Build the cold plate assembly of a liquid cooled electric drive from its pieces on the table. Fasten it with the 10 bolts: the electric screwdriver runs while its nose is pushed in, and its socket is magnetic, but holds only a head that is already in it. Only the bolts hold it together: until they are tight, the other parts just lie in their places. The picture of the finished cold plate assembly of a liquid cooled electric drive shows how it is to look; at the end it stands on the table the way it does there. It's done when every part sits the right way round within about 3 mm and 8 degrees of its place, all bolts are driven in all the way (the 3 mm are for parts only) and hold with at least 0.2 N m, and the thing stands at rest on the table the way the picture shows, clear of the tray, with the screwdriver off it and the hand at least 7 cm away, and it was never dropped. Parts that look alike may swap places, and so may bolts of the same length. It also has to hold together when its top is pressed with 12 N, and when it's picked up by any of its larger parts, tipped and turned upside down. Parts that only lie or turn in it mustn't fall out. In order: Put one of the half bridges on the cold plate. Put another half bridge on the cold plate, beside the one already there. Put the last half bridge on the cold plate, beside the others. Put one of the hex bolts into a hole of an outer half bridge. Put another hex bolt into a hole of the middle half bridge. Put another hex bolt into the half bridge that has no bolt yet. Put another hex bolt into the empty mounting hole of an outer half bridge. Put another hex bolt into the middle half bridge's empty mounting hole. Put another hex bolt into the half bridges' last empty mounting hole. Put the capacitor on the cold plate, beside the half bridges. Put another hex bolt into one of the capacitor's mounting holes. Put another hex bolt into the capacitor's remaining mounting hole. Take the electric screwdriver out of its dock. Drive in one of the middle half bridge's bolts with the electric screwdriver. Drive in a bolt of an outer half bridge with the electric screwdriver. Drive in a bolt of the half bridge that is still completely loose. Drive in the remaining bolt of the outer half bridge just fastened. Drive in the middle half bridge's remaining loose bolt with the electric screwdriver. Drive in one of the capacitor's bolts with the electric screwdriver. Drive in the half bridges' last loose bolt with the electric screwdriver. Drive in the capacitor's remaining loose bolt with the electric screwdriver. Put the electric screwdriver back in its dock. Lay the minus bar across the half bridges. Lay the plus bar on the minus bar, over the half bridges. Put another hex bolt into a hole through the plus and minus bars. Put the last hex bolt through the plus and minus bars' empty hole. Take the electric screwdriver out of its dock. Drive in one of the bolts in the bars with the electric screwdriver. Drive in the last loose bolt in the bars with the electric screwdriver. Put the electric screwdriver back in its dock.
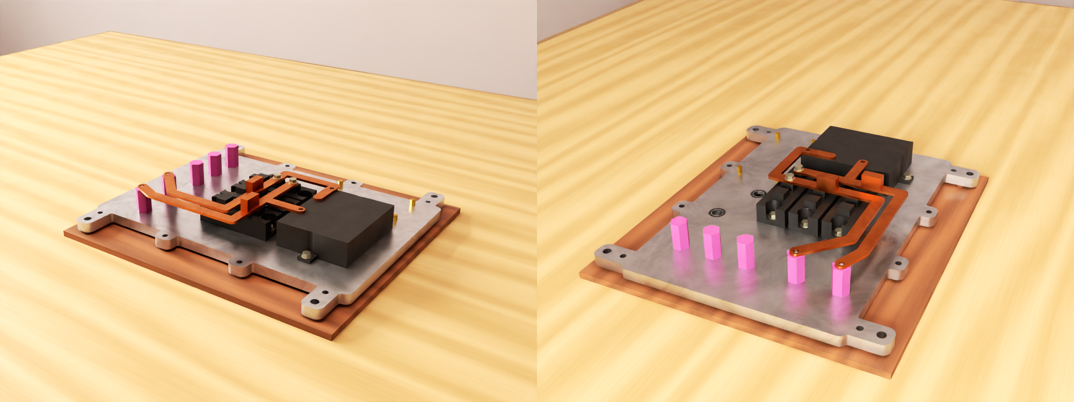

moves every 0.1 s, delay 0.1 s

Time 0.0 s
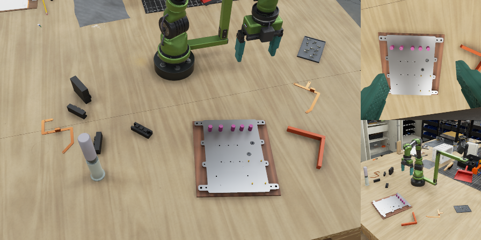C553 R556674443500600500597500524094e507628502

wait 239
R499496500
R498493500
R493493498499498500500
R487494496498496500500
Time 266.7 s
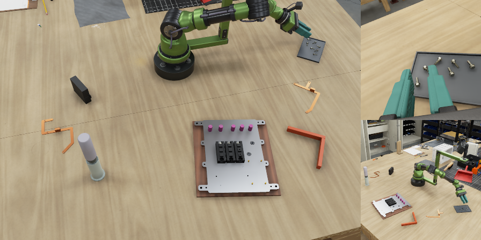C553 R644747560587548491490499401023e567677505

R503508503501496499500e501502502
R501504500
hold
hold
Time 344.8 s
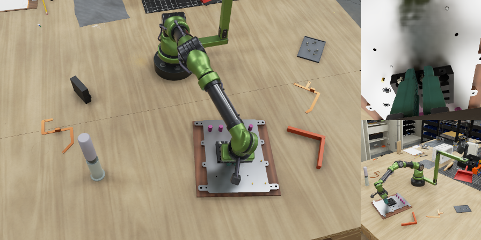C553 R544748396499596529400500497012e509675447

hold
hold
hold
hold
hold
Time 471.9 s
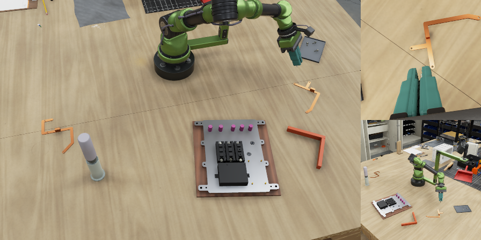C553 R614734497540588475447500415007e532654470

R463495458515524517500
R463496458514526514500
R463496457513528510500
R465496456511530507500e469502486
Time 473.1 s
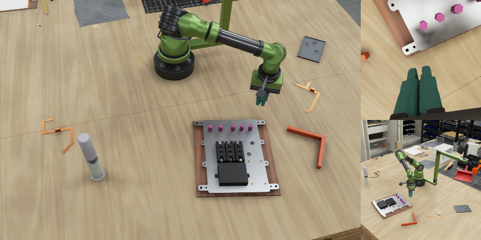C553 R567730441502600504406500535007e492654457

R469505457503532498500
R470506457503532497500
R469507457503531497500
R470508457503529496500
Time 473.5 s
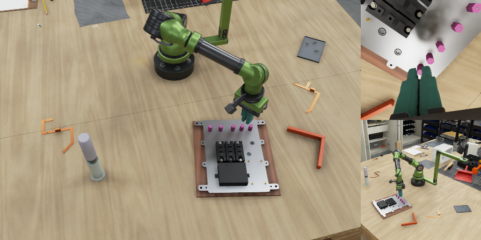C553 R555732424507600506429500571007e484657456

R471510456502527496500e483516493
R471511455502525496500
R470511456501524496500
R471513458501521497500
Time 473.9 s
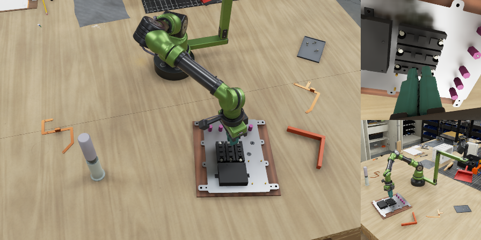C553 R541736403516599506468500595007e476664453

R473514461500518497500
R478515468500514498500
R482515474500510498500
R489514483500506499500
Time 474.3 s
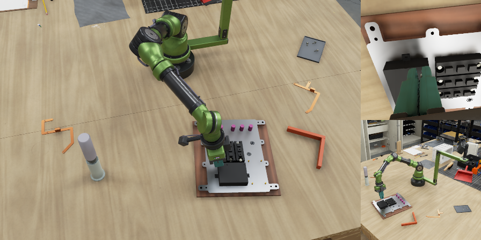C553 R530742388521598502492500600007e474672449

R492512490499504500500
R498508496
R499505500
R500503501
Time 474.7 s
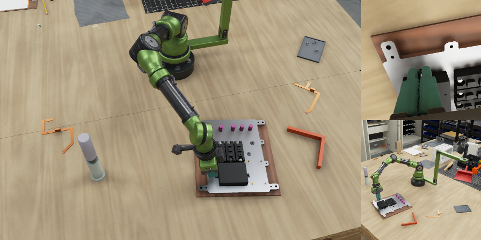C553 R528747384522598500497500600007e474674448

hold
hold
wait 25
R501500500
hold
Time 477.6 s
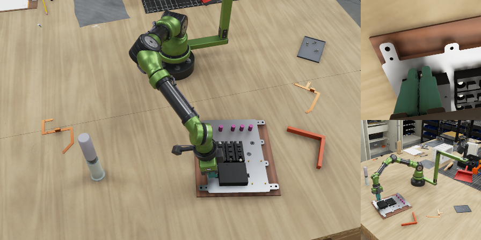C553 R528747384522598500497500600007e474674448

R501501501
R502502501
hold
R501501501
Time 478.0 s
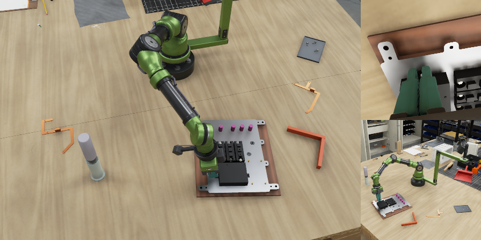C553 R528748385522598500497500600007e474674448

R500502500e497504499
R500502500
R500502500
R500501501
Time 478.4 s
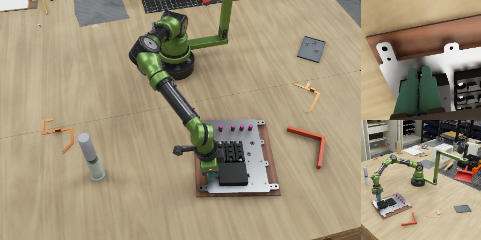C553 R528748385522598500497500600007e474675448

hold
R500501500
hold
R500500500
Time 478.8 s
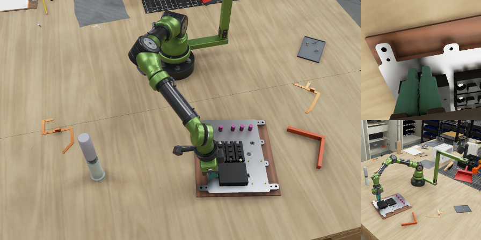C553 R528749385522598500497500600007e473675448

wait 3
R500501500
R500502500
R500503500
R500503500
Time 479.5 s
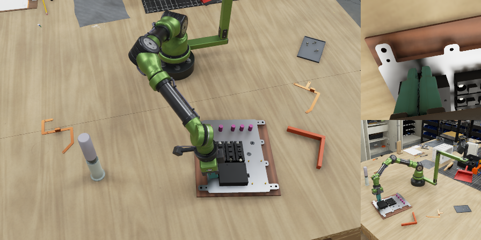C553 R528749385522598500497500600007e473676448

hold
R500502500
hold
hold
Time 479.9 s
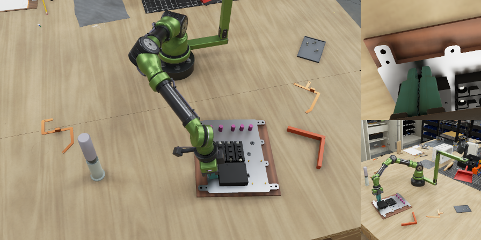C553 R528750385522598500497500600007e473676448

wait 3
R501500500500500500514
R501500500500500500506
R500500500
hold
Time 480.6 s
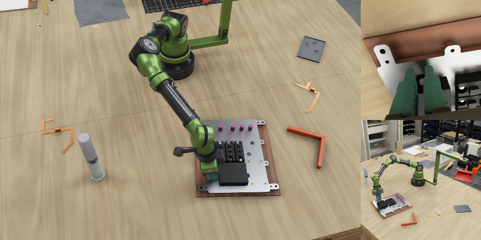C553 R528750385522598500497500600020e474676448

hold
hold
hold
hold
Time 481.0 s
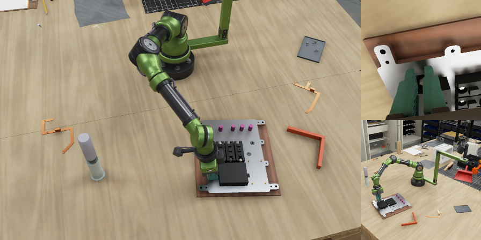C553 R528750385522598500497500600013e473676448

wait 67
R500498500
R500495500
R501491502
R504487506
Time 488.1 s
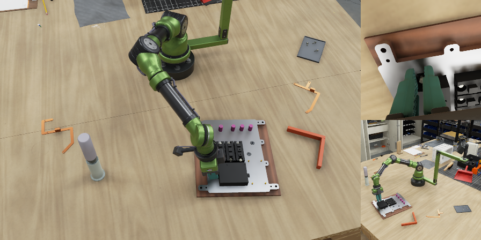C553 R528749385522598500497500600013e474676448

R509484512
R516483518500501499500
R523485526500502499504
R529490535
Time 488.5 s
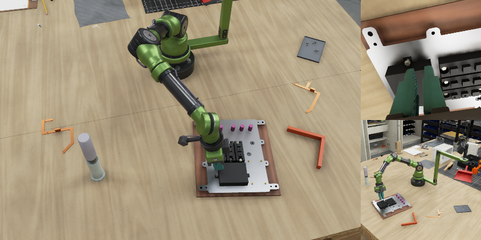C553 R535742393523597500499501600013e473668451

R532495542501501499500e501486508
R533497545501502499500
R533498546500502499503
R532498546500502499500
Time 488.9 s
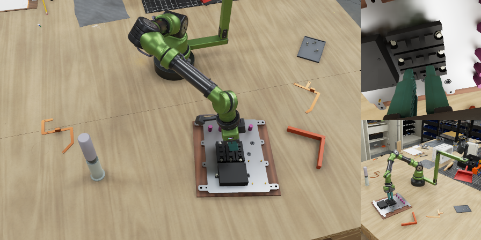C553 R547740409523597499501500600020e474663454

R530497546501502499505e507488506
R529497547501502498500
R530497548500502498504
R531498548500502499500
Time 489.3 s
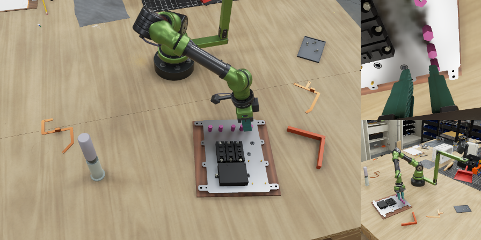C553 R560739429525597499504500600029e478657457

R531499548501502499503
R530500549501502499500
R531501548500502498500e526491505
R533501546500503498500
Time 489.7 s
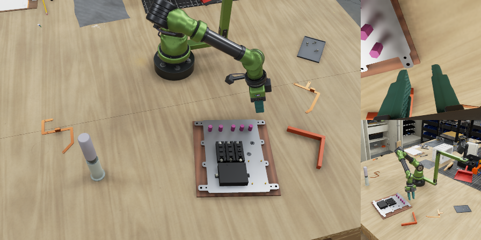C553 R574739450526596498507501600032e487650461

R535501544
R535501543501502499500
R535502542501503499504
R536502542500503498500e538500509
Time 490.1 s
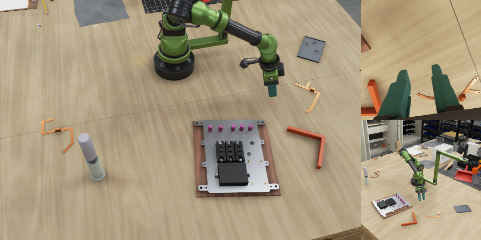C553 R589739469528596497511500599032e502647464

R536501543500502498500
R536501543500502499500
R537501543500502499504
R536501544500502499500
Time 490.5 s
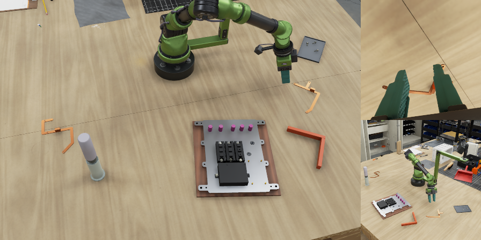C553 R606740489530595495515500599036e524648471

R535501545500502498500e539510518
R534503546
R533505546500501499500
R533505546500502499503
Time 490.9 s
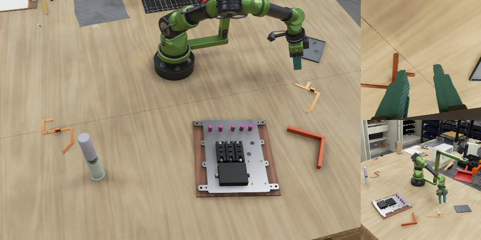C553 R621742509531595494517501598036e541653480

R531504546
R528504547500501498494
R526504548500502498500
R525504548e527520534
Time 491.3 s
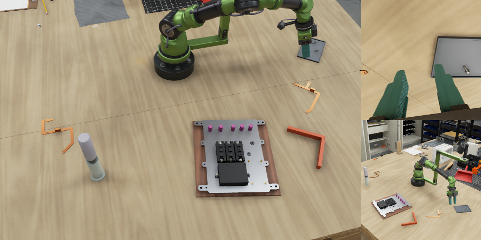C553 R633743527532594493520500598039e552658490

R524505547500501499504
R520508542500501499500e522527527
R516510535e518529519
R512510525500501499500e514527513
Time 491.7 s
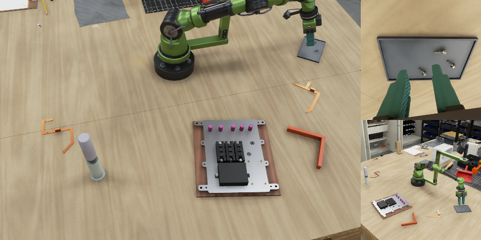C553 R643747547532594492522501598033e565671506

R508510517e510522507
R504509508
R502506503
hold
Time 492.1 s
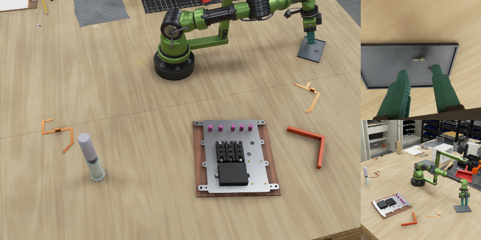C553 R645750552533594492523501597033e568678509

R500501500
hold
hold
hold
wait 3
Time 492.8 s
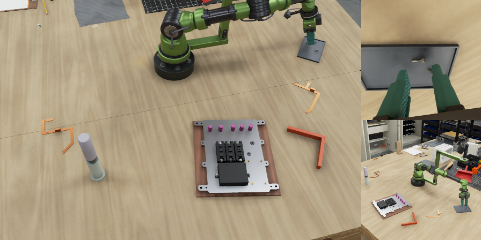C553 R645751552533594492523500597033e568678509

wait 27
R500500500500500500497
R500502500500500500507e501505496
R500504500500499500490
R500506500e502509496
R501507500
R501507500
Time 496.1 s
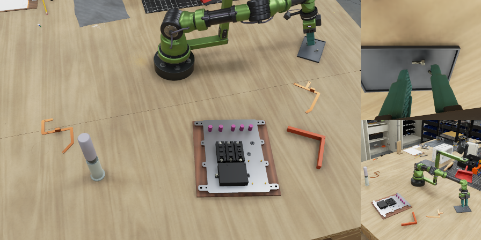C553 R645752552533594492522500598030e568680507

R500506500e502508496
R500504500
hold
R500501500
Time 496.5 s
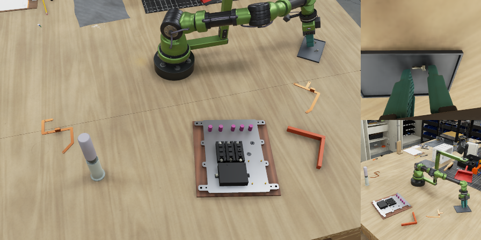C553 R645754552533594492522500598023e569683506

hold
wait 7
R500500500500499500490
hold
hold
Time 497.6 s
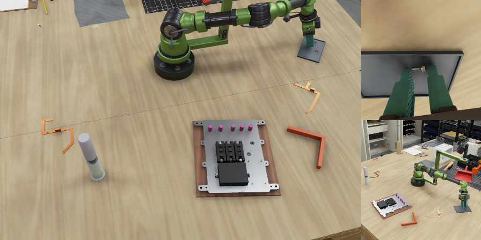C553 R645755552533594492521500598023e569683506

hold
hold
R500500500500500500493
hold
R500500500500500500504
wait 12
R500498500
R500495500
R500493498500493500500
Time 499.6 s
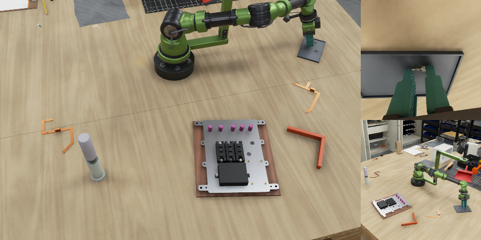C553 R645754552533594493521500598018e569683506

R500493494500484500500e497500483
R501494490501475500500
R500497488500467500500
R499499487500461500500
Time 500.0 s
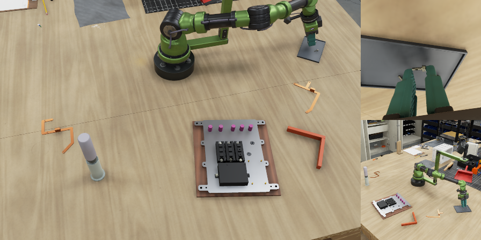C553 R646751549534594502493500600018e567683497

R499500487500459500500e495512475
R500500486500459500500
R498500486500459500500
R498500487500462500500
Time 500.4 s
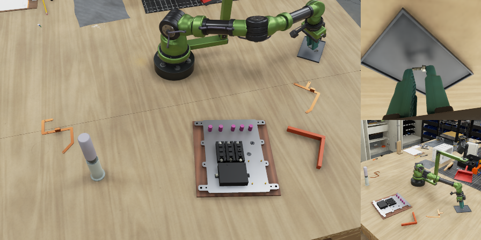C553 R645751543526594521438500578018e565688488

R497502489499466499500
R497504492499475499500e502510499
R498507495500486500500
R500507497500494500500
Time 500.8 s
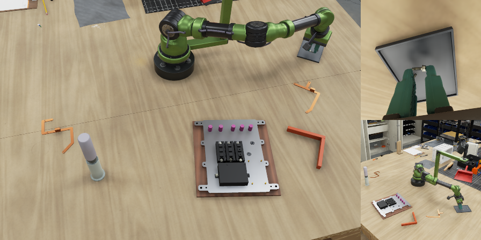C553 R644752539516594530412500547018e565691488

R501506499
R501504500
hold
hold
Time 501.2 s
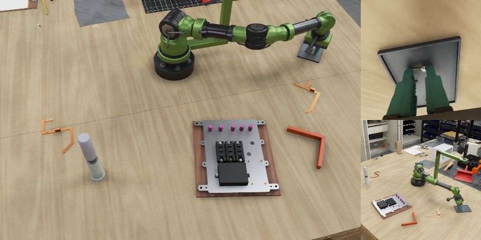C553 R644755539514594531409500542018e566693488

hold
hold
R500500500500500500514
R500500500500500500506
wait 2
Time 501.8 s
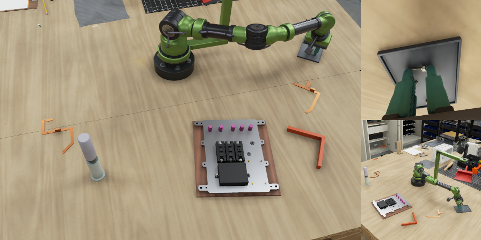C553 R644755539514594531409500542032e566693488

hold
hold
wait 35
R499497500
R499494500499499500500
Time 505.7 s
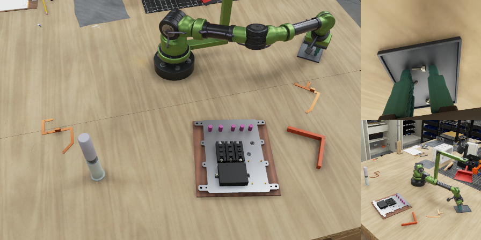C553 R644754539514594531409500542024e566692488

R495491499497496501500
R489489498493492503500
R481489496488487504500
R476489494483482505500
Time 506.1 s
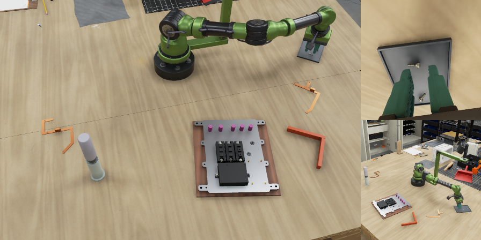C553 R641750538509596525406500534024e565689489

R473492493478478505500
R473496493474474503500
R477498492472471501500e498477521
R483498493472471499500
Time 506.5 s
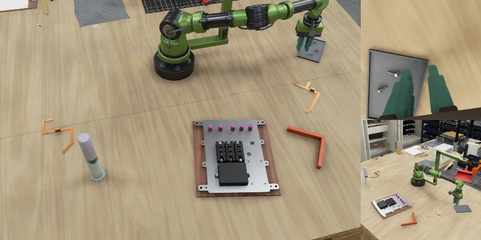C553 R628748534502599488400501494024e565676498

R490498495472471495500e497482520
R497497496473471492500e498488514
R503497498474471489500e500497506
R508497500476471486500e501500503
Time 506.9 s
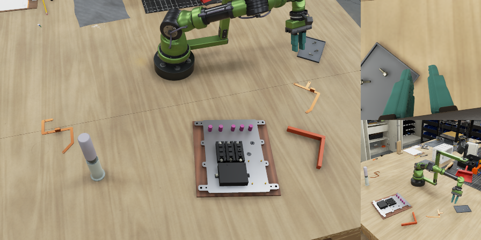C553 R627746532525586455412500452024e564670504

R514497503478471484500e501502501
R520495504480472481500e501501501
R522497506483474481500
R522501507486477482500
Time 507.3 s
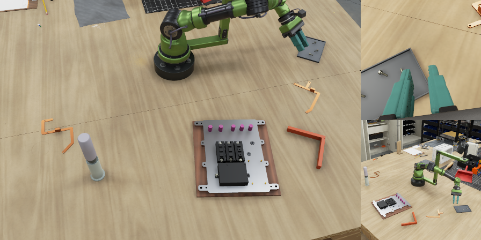C553 R633745534560562450436501423024e564671504

R519504507490481485500e504507502
R514507506494486489500
R509508503497492493500
R505508501
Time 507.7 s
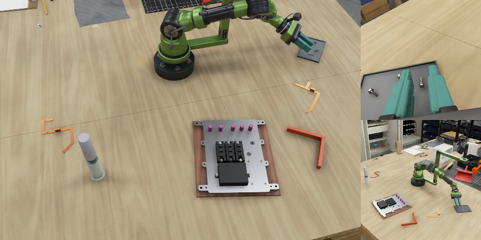C553 R640748536583541462458500409024e566674506

R502505500500499499500
hold
R500501500
hold
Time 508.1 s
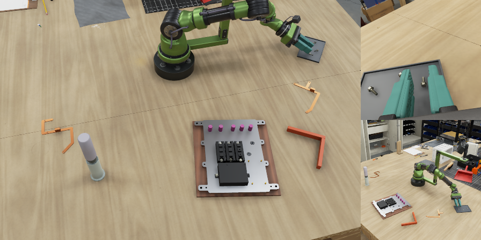C553 R641749536583540462459500409024e566675506

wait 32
R500501500500500500496
R501502499
R502503499500499500489
R503505498
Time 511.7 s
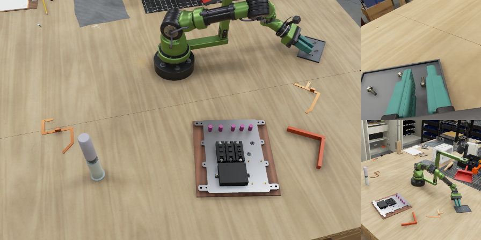C553 R642750536583541463459500409013e566675506

R502506498
R501506499e501501505
R500505500
R500503500
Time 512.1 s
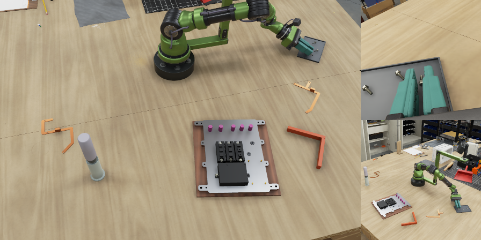C553 R642752536584540463459500409013e567676507

R500502501
hold
hold
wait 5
R500500500499500500488
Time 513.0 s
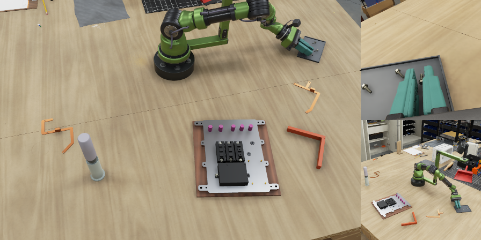C553 R642753536584541463459500409013e567677507

hold
R500500500500500500500
hold
hold
